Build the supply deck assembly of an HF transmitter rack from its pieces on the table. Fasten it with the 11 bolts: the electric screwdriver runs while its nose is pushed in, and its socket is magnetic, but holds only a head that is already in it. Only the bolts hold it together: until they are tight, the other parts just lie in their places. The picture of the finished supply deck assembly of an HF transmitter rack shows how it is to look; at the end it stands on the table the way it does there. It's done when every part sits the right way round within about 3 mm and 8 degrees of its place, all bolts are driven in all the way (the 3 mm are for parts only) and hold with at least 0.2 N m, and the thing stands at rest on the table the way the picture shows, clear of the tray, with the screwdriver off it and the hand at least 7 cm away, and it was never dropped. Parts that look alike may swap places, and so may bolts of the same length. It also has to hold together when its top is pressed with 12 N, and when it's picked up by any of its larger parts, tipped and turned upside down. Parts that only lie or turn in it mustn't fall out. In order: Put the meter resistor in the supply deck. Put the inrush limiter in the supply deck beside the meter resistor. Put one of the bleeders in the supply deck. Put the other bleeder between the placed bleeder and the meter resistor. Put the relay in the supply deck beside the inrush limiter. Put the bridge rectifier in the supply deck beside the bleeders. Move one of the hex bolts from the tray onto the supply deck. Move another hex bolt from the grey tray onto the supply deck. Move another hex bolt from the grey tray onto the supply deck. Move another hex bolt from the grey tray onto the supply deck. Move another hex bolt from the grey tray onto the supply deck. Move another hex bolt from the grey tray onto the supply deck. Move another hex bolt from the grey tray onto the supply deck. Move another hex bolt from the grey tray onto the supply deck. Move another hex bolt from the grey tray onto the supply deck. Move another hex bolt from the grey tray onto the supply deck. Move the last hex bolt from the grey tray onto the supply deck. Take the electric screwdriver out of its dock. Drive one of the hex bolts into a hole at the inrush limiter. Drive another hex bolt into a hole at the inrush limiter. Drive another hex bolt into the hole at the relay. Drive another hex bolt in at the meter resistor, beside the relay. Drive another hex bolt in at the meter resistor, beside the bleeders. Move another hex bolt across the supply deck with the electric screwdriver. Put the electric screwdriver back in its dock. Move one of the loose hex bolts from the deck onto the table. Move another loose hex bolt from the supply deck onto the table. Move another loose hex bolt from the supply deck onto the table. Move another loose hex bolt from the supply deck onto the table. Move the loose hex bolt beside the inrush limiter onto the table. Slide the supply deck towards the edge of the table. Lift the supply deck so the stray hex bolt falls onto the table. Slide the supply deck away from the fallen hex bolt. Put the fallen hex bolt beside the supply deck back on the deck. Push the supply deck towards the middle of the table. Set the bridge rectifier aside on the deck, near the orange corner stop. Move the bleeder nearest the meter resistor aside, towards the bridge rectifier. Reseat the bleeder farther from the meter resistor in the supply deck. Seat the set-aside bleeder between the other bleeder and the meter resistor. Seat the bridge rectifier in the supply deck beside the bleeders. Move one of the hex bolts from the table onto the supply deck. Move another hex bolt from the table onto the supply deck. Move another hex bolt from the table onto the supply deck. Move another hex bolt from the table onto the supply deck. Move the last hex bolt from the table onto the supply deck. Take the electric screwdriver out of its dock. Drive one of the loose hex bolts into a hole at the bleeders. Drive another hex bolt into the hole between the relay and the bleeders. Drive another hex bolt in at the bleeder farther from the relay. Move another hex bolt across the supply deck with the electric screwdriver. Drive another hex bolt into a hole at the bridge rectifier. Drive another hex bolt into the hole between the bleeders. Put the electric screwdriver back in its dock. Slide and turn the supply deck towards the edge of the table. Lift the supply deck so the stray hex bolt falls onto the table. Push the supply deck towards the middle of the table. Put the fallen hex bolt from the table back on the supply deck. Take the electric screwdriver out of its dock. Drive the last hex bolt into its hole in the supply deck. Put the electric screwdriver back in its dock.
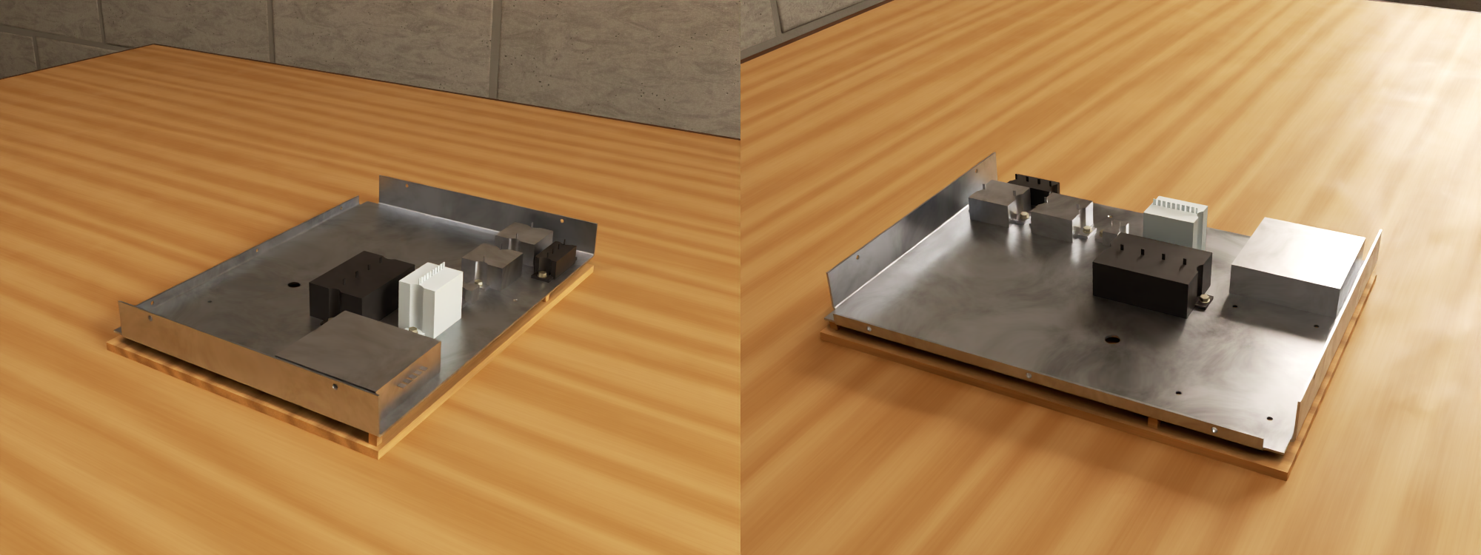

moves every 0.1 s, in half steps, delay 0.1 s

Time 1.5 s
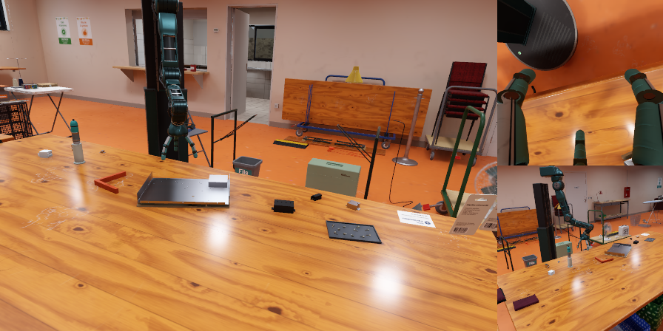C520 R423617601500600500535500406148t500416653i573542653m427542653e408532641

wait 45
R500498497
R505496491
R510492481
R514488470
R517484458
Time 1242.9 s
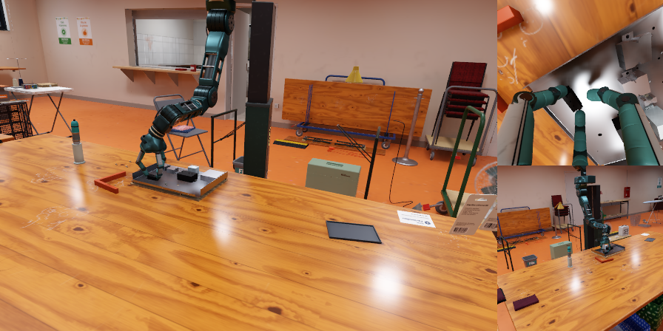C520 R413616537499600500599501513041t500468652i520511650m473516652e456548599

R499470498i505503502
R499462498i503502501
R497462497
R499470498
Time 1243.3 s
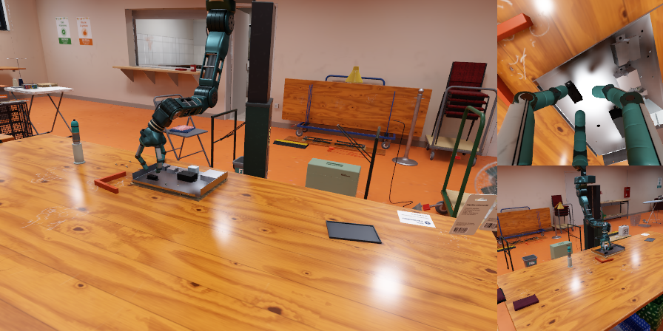C520 R413610536499600500599501513045t500469652i526515652m473516652e456548600

R499480498
hold
R499498498
hold
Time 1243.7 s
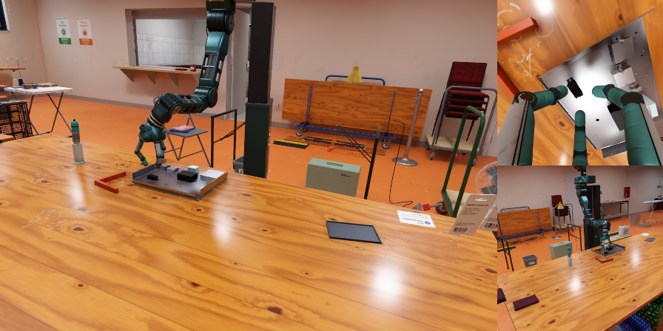C520 R413606536499600500599501512046t500469652i527515652m473516652e456548600

hold
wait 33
R504500505500496500500
R512502514500490500500
R523504531500480500500t500497500i503502500m498501500
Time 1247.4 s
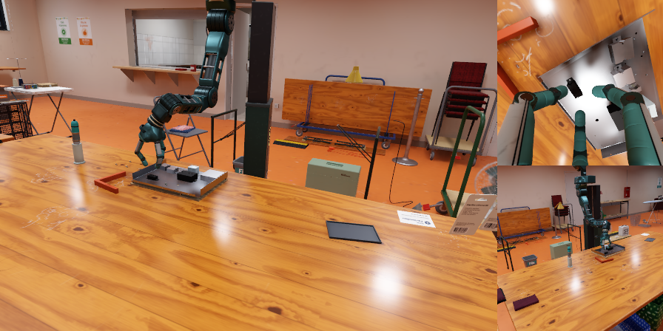C520 R413606537499600500599501514046t500469652i527515652m473516652e456548600

R535506549500466500500
R544508562500458500500m498501500
R546508568500456500500
R541508562502460499500
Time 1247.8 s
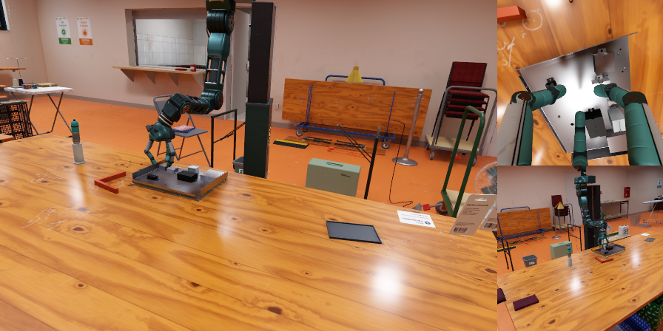C520 R421608547499600500592501538051t500466652i529517652m471517652e461553613

R530506545500470497500
R518504524499482498500
R508502509
hold
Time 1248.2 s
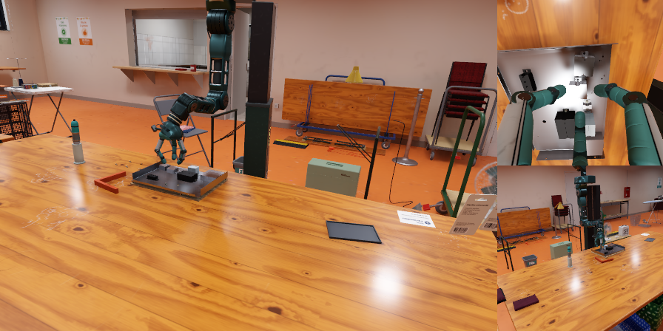C520 R427609555499600500583501555052t500466652i530517652m471517652e466555626

hold
hold
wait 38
R500508497500498500500
R502520493501494502500
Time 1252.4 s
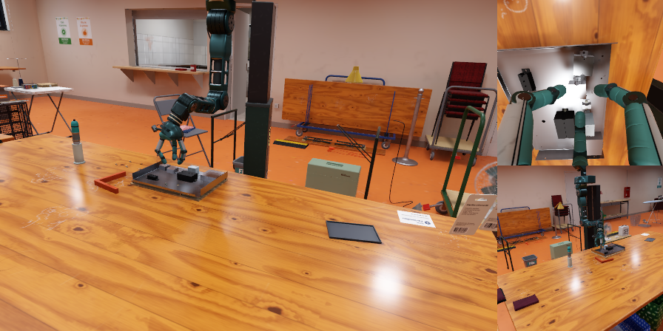C520 R427609555500600500583500555052t500466652i530517652m471517652e466555626

R504520492501492502500
R503510495
hold
R500500500
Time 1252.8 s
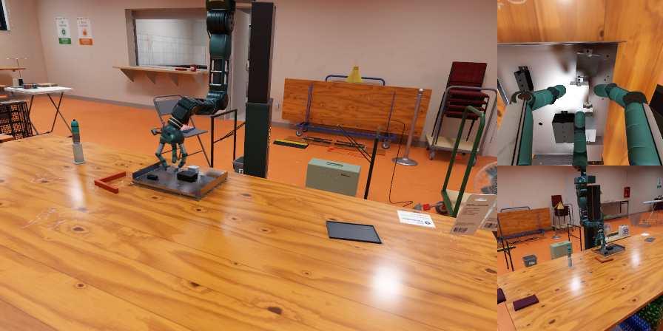C520 R428612554499600501581500559052t500466652i530517652m471517652e466555626

hold
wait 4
R500502500
R502504499500502500500
R502508499
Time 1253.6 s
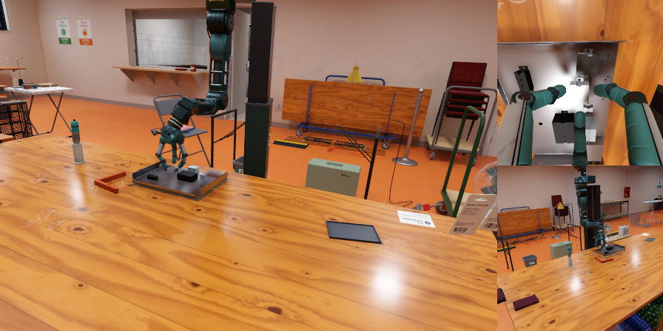C520 R428612554499600500581501558052t500466652i530517652m471517652e466555626

R502514499499504498500
R502518499499506498500
R502520499
R502518499500502500500
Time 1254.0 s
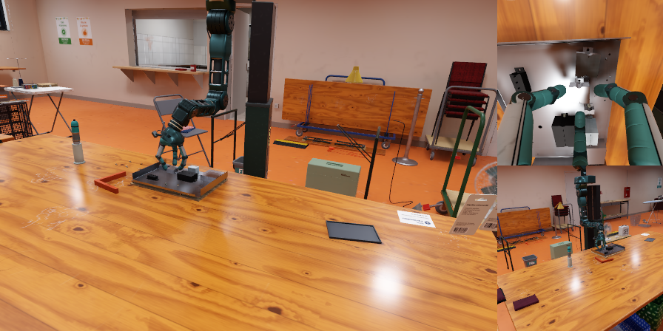C520 R428615554500600500583500556052t500466652i530517652m471517652e466555625

R500512500
R500506500m501500500
Rt500504499i495497499m505497499
Rt500507498i490494497m510494497
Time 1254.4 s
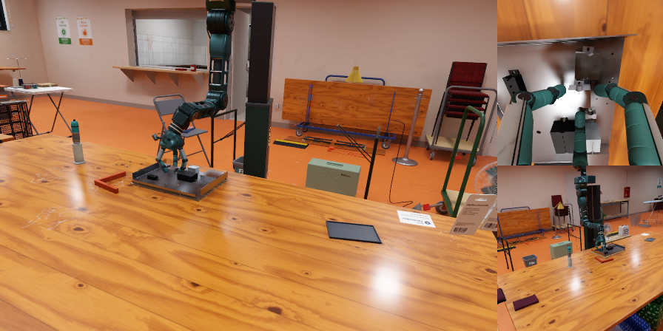C520 R428618553500600500583500555052t500466652i530517652m471517652e466555625

R500500500500498500500t500511497i487492495m513492495
R502500499500496500500t500506499i493496498m507496498
Rt500508498i491495497m507496498
R500500500500498500500
